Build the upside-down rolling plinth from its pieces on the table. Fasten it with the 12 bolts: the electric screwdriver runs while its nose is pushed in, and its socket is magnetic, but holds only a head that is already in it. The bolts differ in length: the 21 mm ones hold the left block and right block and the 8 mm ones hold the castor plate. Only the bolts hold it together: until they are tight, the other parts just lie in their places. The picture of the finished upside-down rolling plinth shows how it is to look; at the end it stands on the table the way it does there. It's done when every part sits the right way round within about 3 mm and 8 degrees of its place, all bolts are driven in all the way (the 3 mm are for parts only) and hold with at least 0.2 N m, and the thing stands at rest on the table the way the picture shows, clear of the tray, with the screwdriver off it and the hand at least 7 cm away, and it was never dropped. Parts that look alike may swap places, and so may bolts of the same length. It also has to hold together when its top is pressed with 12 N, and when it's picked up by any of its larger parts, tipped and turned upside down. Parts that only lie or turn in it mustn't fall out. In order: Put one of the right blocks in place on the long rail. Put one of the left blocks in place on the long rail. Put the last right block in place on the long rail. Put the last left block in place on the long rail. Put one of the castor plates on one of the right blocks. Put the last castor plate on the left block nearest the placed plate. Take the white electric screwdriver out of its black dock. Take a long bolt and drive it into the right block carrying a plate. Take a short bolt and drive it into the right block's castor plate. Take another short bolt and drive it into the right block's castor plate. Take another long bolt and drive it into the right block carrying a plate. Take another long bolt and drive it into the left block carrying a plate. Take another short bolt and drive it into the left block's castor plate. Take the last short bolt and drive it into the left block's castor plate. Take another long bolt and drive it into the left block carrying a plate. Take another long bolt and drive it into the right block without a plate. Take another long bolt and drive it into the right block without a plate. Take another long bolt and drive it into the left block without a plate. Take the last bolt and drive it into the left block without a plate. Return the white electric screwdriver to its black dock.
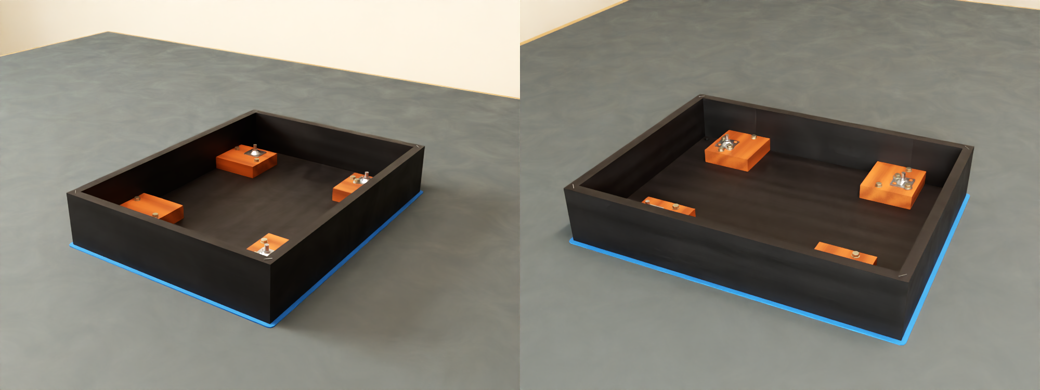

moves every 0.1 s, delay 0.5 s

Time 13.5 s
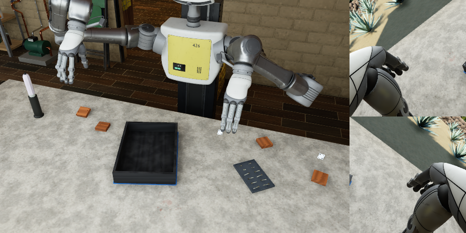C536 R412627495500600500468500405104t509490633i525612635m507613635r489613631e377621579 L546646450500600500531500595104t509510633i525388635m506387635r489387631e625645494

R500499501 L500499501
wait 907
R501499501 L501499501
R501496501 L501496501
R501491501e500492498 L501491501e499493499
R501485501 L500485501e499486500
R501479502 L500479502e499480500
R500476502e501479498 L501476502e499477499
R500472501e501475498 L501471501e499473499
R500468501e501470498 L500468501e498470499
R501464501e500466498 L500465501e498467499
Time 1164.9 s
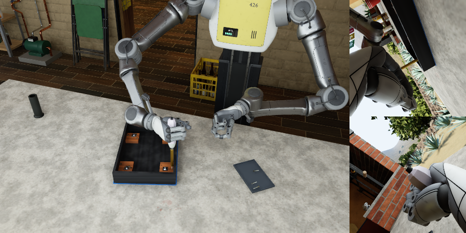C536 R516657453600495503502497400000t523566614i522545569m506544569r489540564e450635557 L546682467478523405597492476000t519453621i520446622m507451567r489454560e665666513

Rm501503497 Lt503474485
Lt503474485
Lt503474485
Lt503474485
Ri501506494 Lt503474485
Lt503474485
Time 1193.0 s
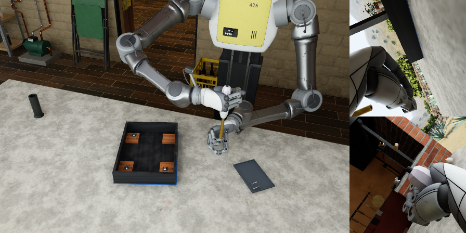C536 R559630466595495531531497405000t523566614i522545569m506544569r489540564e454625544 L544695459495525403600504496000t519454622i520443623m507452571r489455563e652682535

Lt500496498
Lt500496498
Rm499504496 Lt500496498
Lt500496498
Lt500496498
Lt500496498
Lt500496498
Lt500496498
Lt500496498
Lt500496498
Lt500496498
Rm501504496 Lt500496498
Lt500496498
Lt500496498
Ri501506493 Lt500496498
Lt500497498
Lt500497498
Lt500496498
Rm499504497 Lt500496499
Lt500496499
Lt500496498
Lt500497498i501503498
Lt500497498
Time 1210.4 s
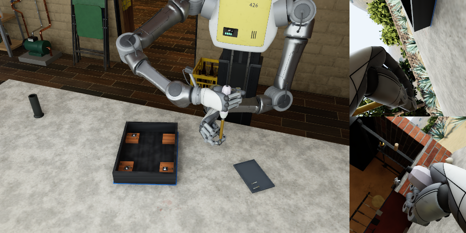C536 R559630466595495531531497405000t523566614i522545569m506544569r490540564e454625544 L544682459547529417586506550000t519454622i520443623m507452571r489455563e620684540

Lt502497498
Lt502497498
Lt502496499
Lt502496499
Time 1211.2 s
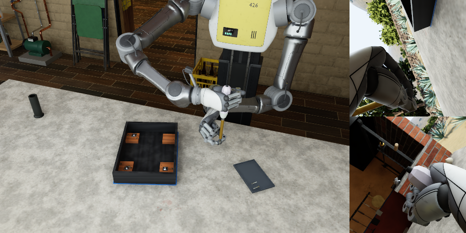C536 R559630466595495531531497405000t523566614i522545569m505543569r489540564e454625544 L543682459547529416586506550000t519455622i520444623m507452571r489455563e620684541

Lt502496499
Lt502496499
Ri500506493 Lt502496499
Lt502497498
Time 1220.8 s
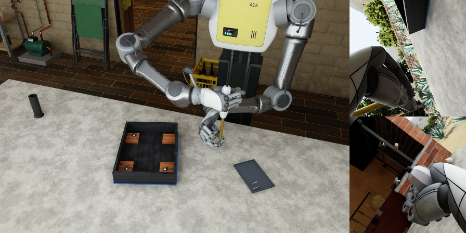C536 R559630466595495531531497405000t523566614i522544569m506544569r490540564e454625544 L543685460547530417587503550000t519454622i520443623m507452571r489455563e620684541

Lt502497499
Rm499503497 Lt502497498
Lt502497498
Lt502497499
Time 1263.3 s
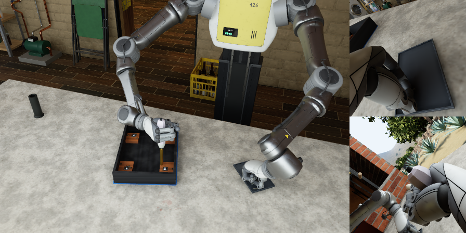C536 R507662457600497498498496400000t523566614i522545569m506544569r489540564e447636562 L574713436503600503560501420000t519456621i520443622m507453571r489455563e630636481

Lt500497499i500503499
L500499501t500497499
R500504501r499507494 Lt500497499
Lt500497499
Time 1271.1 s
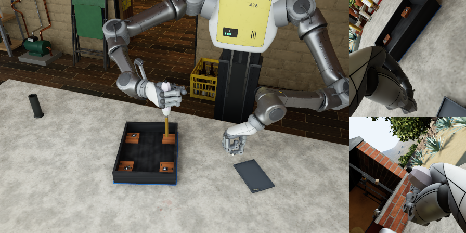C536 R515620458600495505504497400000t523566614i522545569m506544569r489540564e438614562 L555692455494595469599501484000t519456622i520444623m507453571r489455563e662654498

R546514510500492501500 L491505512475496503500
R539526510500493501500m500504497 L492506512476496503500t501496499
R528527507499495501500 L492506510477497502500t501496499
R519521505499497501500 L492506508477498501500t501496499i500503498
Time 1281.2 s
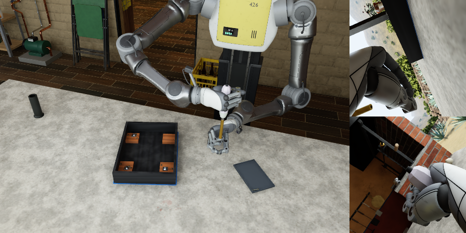C536 R559630467595495530530496405000t523566614i522545569m505544569r489540564e454625545 L544695459494526404600504495000t519455622i520444623m507453571r489455563e645687550

hold
hold
hold
hold
hold
hold
Rm499503497
hold
hold
hold
hold
hold
hold
Rm501503496
hold
hold
hold
hold
hold
Rm500503497
hold
hold
hold
hold
hold
hold
Rm499503497
hold
hold
hold
hold
hold
Rm500503497
hold
Rm501503497
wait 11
Rm499503497
hold
hold
hold
hold
hold
hold
Rm501503497
hold
hold
hold
hold
hold
hold
hold
hold
hold
hold
Rm499503496
hold
hold
hold
hold
hold
hold
Rm501503497
hold
L501496501500503500500
L501492500500508500500
L502487499501513500500
L502483499502517500500
L503480499502520500500
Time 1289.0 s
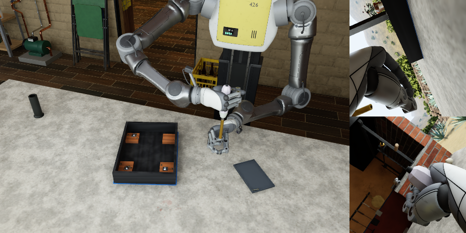C536 R559630467595495530530496405000t523566614i522545569m506543569r489540564e454625545 L544695459494526404600504495000t519455622i520444623m507453571r489455563e645687550

L503479499502521500500
L503480499502519500500
L502484499502516500500
Rm499504497 L501489500501511500500
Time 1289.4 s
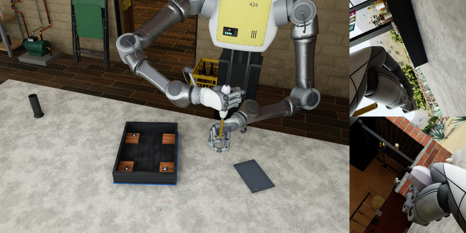C536 R559630467595495530530496405000t523566614i522545569m506543569r489540564e454625545 L543691459478527406598504478000t519455622i520444623m507453571r489455563e656681536

L501494500
hold
hold
Lt501498499
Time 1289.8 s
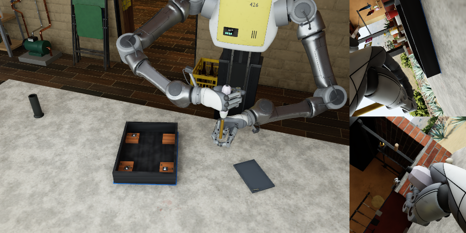C536 R559630467595495530530496405000t523566614i522545569m506543569r489540564e454625545 L543683459454529416588505453000t519455622i520444623m507453571r489455563e669666516

Lt501498499
Lt501498499
Rm501503497 Lt501497499
Lt501497499
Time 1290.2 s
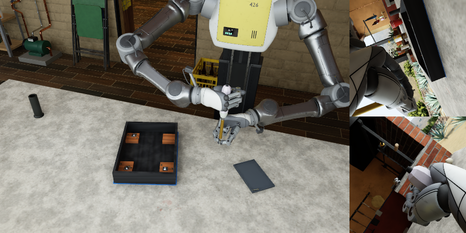C536 R559630467595495530530496405000t523566614i522545569m505544569r489540564e454625545 L543682459451529418586505450000t519455622i520444623m507453571r489455563e671663513

Lt501497499
Rm500503496 Lt501497499
Lt501497499
Lt501497499
Rr499507494 Lt501497499
Lt501497499
Lt501497499
Lt501497499
Lt501497499
Lt501497499
Lt501497499
Lt501497499
L500499501t501497499
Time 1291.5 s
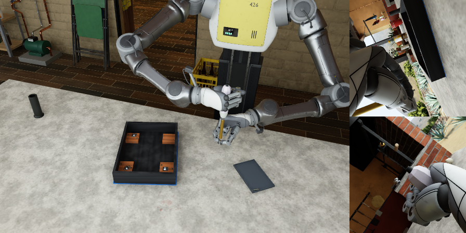C536 R559630467595495530530496405000t523566614i522545569m505544569r489540564e454625545 L543682459451529418586505450000t519455622i520444623m507453571r489455563e671663513

Lt501497499
Rr500507493 Lt501497499
Lt501497499
Lt501497499
Lt501497499
Lt501497499
Lt501497499
Rm499503497 Lt501497499
Lt501497499
Lt501497499
Lt501497499
Rr499507493 Lt501497499
Rm500503497 Lt501497499
Lt501497499
Lt501497499
Rm501503497 Lt501497499
Lt501497499
Lt501497499
Lt501497499
Lt501497499
Lt501497499
Lt501497499
Lt501497499
Lt501497499
Lt501497499
Lt501497499
Rm499503497 Lt501497499
Lt501497499
Lt501497499
Lt501497499
Lt501497499
Lt501497499
Lt501497499
Rm501503497 Lt501497499
Lt501497499
Lt501497499
Lt501497499
L500498501t501497499
L500496501498500501500t501497499
L500494501t501497499
L500493502t501497499
L500493501t501497499
Rr500507494 L500494500t501497499
Rm499503497 L500495500t501497499
Lt501497499
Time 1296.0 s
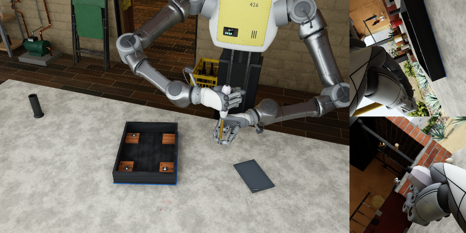C536 R559630467595495530530496405000t523566614i522545569m506544569r489540564e454625545 L543681459451528418586505450000t519455622i520444623m507453571r489455563e671664514

Lt501497499
Lt501497499
L501502501t501497499
L501508501t501497499
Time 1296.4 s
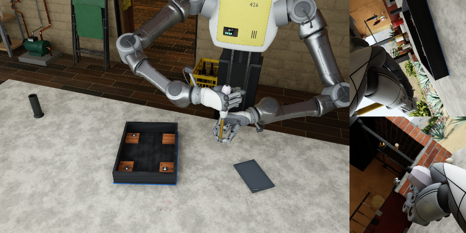C536 R559630467595495530530496405000t523566614i522545569m506544569r490540564e454625545 L543679459450528418586505450000t519455622i520444623m507453571r489455563e671663512

R501498502500500500500r499507493 L501513501t501497499
Rm501503496 L500514501t502497499
L499510501t500496498
R500499501 L500505501i500503499
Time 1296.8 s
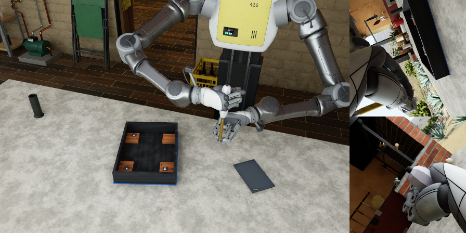C536 R559630467595495530530496405000t523566614i522545569m505544569r490540564e454625545 L543679459450527418586505450000t519455622i520444623m507453571r489455563e671663513

L500499501
Rm500503497
hold
Lt500497499
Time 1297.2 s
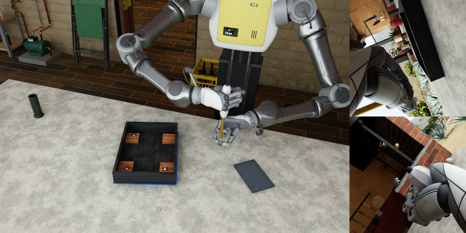C536 R559630467595494531530496405000t523566614i522545569m506544569r489540564e454626545 L543684459450528418586505450000t519455622i520444623m507453571r489455563e670666516

hold
hold
hold
hold
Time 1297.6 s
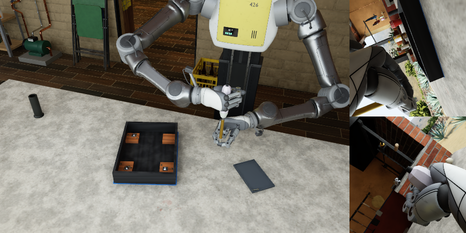C536 R559630467595495530530497405000t523566614i522545569m506544569r489540564e454626545 L543684459450528418586505450000t519454622i520445623m507453571r489455563e670666516

hold
hold
Rm499503497
hold
hold
hold
hold
Rm500503497
hold
hold
Rm501503497
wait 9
Rm499503496
hold
hold
hold
Rm500503497
hold
hold
hold
hold
hold
Rm501503497
hold
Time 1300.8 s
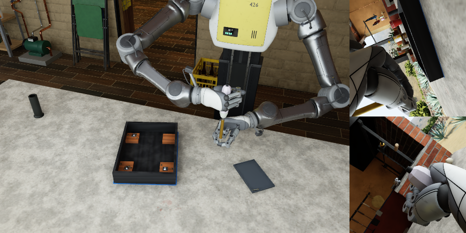C536 R559630467595495530530497405000t523566614i522545569m506544569r489540564e454626545 L543684459450528418586505450000t519454622i520445623m507453571r489455563e670666516

hold
hold
hold
hold
Rm500503497
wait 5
Rm499503497
hold
hold
hold
Ri501507494
hold
hold
hold
Rm501503497
hold
hold
hold
hold
Rm500503496
hold
hold
hold
hold
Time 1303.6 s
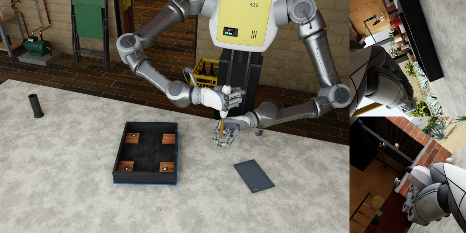C536 R559630467595495530530497405000t523566614i522545569m506544569r489540564e454626545 L543684459450528418586505450000t519454622i520445623m507453571r489455563e670666516

hold
hold
hold
hold
Ri500506494m499503497
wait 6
Rm501503497
hold
Ri501506494
hold
L501499502t500495498i501505497
L505497508t501487494i502512492m500500501r500500501
L511495515501499500500t503478489i505520486
R501498502 L518490510505491498500t503475486i505523483m500499499r500500499
R500498503 L525486499510482495500t503476486i503523483m500499498r500499498
R492501507500502501500i501506493 L527482488513476494500t503476486m500499497
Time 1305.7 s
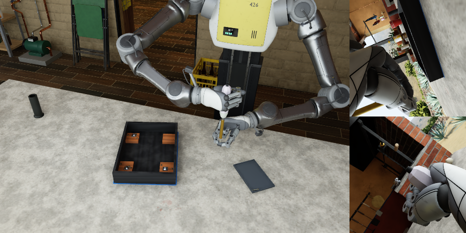C536 R559630467595495530530497405000t523566614i522545569m506544569r489540564e454626545 L543684459450528418586505450000t519454622i520445623m507453571r489455563e670666516

R483504512500504501500 L527482482516474495500t503475486r500499498
R471507520499506500500 L526482480517473496500t503475486
R461511527499508500500 L526482480517473498500t503475486
R457513531499509500500m499503496 L526482479516472499500t503475486
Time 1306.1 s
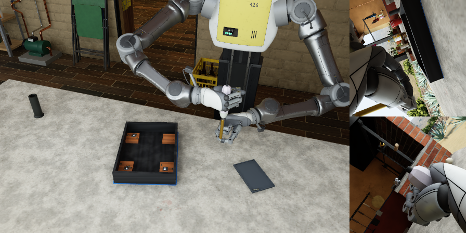C536 R560630467595495531530496405000t523566614i522545569m506544569r489540564e453626545 L549682462458533415590505458000t519453621i520446622m507452570r489455563e675664517

R458514532500509500500 L526482478516472501500t503475486i505523483
R458515531500509500500r500507493 L527483477517473503500t503475486
R459514531499509500500 L528484476517473504500t503475486
R459513531499509499500m500503497 L529484477516472506500t503475486
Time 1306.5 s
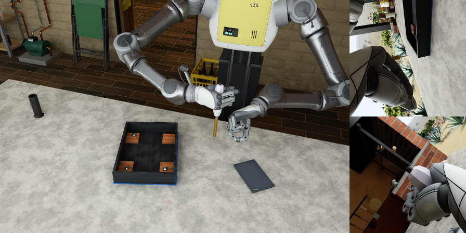C536 R550633472597495523523496403000t523566614i522545569m506544569r489540564e445629559 L562676454493555417600505495000t519453621i520446623m507451568r489453560e674659510

R459514530500509499500 L529483477515472507500t502480490i504519487
R470519523500507500500 L530483477514473509500t502480490m500500501r500500501
R484525515499504500500 L532482477512473510500t502480490r500501501
R496526506 L529486480510476509500t502480490i504518488
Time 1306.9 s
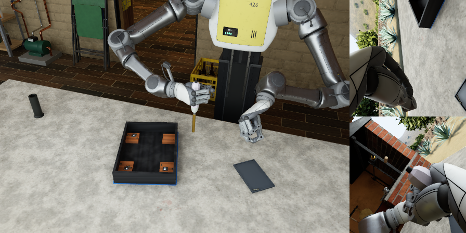C536 R532639485599495509509496400000t523566614i522544569m505543569r490540564e437633583 L575670445520574435594505534000t519453621i520446623m507451568r489453560e668658505

R502522502 L523490484508481508500t502481490
R503512500m501503497 L514493491504489505500t502481491m500500501r500500501
Rr499507493 L506496497t502481491i504517489
R501499502 L501498500500499500500t502481491
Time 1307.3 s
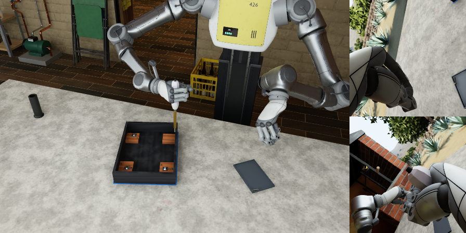C536 R517647495600495497497496400000t523566614i522544569m505543569r490540564e436635600 L588664437530588464573503568000t519453621i520446623m507451568r489453561e663657502

L500499501t502484492i503515490
Ri501507494 Lt502484493i503514491m500500501
Lt502484493i503515491r500501501
Lt502484493m500501501
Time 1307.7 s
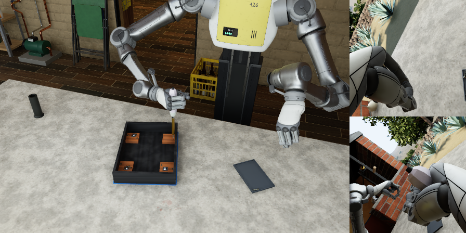C536 R517655496600494497496496400000t523566614i522544569m506543569r490540564e438638600 L596661432527594479556502583000t519453621i520446623m507452569r489454561e662657501

Lt501487495i502512493m500501501
Rm500503497 Lt501490496i502509495m500500502r500500501
Lt501493497i501508496m500500502r500500502
Rm499503497 Lt500496498i499505497m500500503
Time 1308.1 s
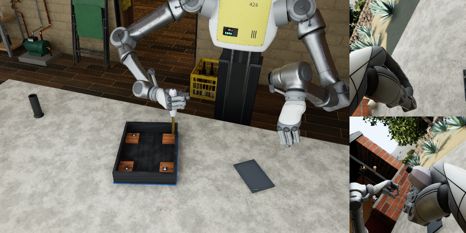C536 R517655496600494497497496400000t523566614i522545569m506543569r489540564e437638600 L596661432528594479555502583000t519453622i520446623m507452570r489454562e661656501

Rr499507494 Lt500496498i498504497m500501503r500501503
Lt501492496i501508495
Lt502485493i503514491m500500501r500500501
Lt502481491i504518488m500499498r500499498
Lt502482491
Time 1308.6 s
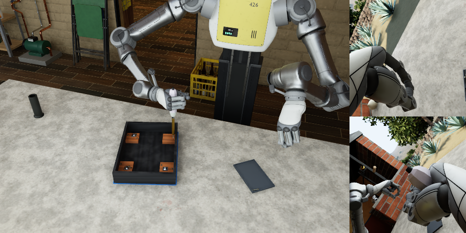C536 R517655496600494497497496400000t523566614i522545569m506544569r489540564e437638600 L596661432528594479555502583000t519453622i521445624m507452572r489455564e661656501

Ri500506494 Lt501485493i503515491m500499498r500500498
Lt501486494i503514492m500500499r500500499
Rm501503497 Lt501487494i502513492
Lt501490495i502510494
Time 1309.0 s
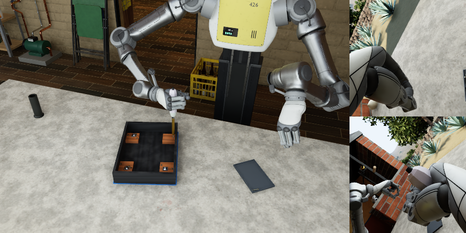C536 R517655496600494497497496400000t523566614i522545569m505544569r489540564e437638600 L596661432528594479555502583000t519453622i520445624m507453573r489455565e661656501

Lt501493497i501507496m500500501r500500501
Rr500507493 Lt501491496i500509495m500500502
Lt501489495i501511493
Lt501488495
Lt501489495i502511494
Ri501506494m500503497 Lt501490495
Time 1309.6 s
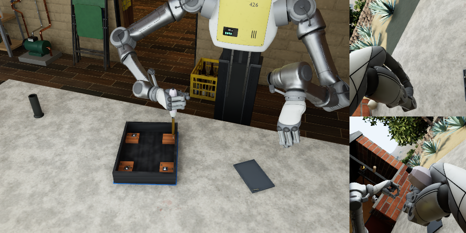C536 R517655496600494497497496400000t523566614i522545569m506544569r489540564e437638600 L596661432528594479555502583000t519453622i521445624m507452572r489455564e661656501

Lt501491496i499509495
Lt501490495i502510494
R501499501 Lt501490496
R502501502 Lt501490495
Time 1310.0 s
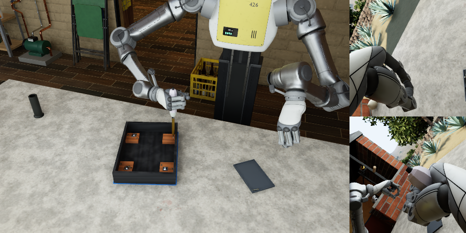C536 R517655496600494497497496400000t523566614i522545569m506544569r490540564e437638600 L596661432528594479555502583000t519452622i524446624m507452574r489455565e661656501

R502502503e503505501 Lt501488495i502512493
Lt501488495m500500499
Rm499503497 Lt501489495i501511493
Lt500494498i498506497m500501500
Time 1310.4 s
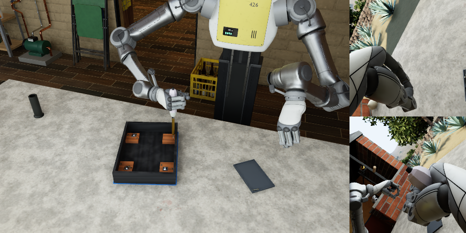C536 R517655496600494497497496400000t523566614i522545569m506544569r490540564e437638600 L596661432528594479555502583000t519453622i520445624m507452574r489455565e661656501

R501499501 Lr500501501
Ri501506493 Lt501493497i497506496m500500501
Lt500498499i499502498m500500502r500501502
Lt500497499i500504498m500500503r500500503
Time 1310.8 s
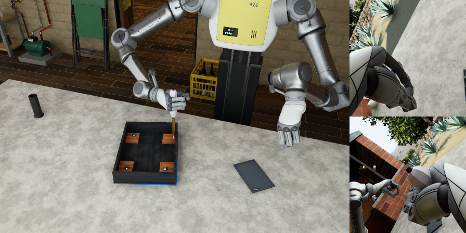C536 R517656497600494497497496400000t523566614i522545569m506544569r490540564e438640601 L596661432528594479555502583000t519453622i523446624m507452573r489455565e661656501

Rm501503497 Lt501488494i502512492m500500502r500500501
Lt501485493i503515491m500500499r500499499
Lt502487494i503513492
Lt502483492i504516490m500500497r500499498
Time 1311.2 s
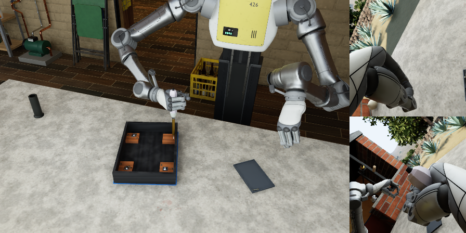C536 R517656497600494497497496400000t523566614i522545569m505544569r490540564e438640601 L596661432528594479555502583000t519453622i520445624m507453574r489456566e661656501

Rr499507493 Lt502485493i503515491m500499498r500500498
Lt501486493i503514491m500499498
Lt502487494i503513492
Lt501487494
Lt501485493i503515491
Lt501485493i503514491
Lt501486494i503514492
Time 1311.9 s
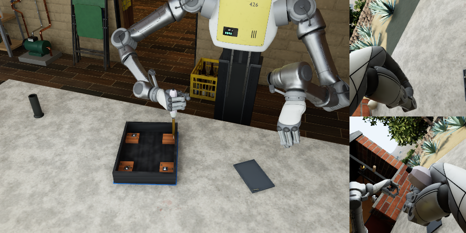C536 R517656497600494497497496400000t523566614i522544569m506544569r489540564e438640601 L596661432528594479555502583000t519453622i520445624m507452573r489455565e661656501

Rm499503497 Lt501487494
Lt501487494i502513492
Lt501491496i502509495
Rr499507494 Lt501491496m500501501r500500501
Ri501507494 Lt501491496
Lt501490496i501510494
Rm501503496 Lt501489495
Lt501490496
Lt501491496i499509495
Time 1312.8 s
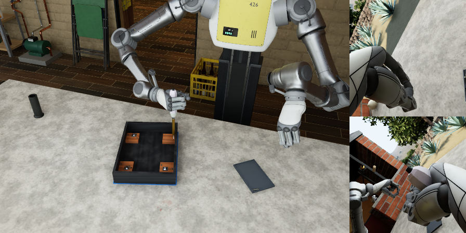C536 R517656497600494497497496400000t523566614i522544569m505544569r489540564e438640601 L596661432528594479555502583000t519453622i521445624m507452572r489455565e661656501

Lt501491496
Lt501492496m500500501
Rr500507493 Lt501491496
Lt501491496
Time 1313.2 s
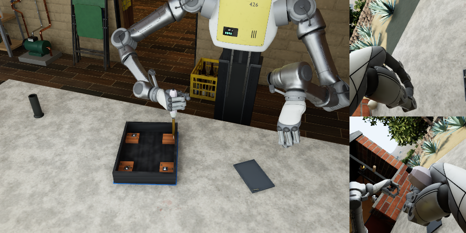C536 R517656497600494497497496400000t523566614i522545569m506544569r489540564e438640601 L596661432528594479555502583000t519453622i523445624m507453573r489455565e661656501

R501499500m500503497 Lt501490496i500510494
R501500500 Lt501491496i500509494
R501501500 Lt501491496i500509495
R501502501i500506494 Lt501490495i501510494
R501502501 Lt501489495i501511493
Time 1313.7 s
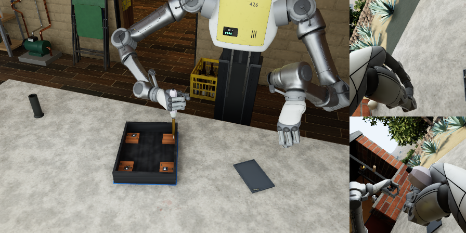C536 R517656497600494497497496400000t523566614i522545569m506543569r489540564e438640601 L596661432528594479555502583000t519453622i522445624m507453574r489455565e661656501

Lt501489496i499510494
Lt501488495i498511493m500500499
Lt501488495
Lt501489495i502511493
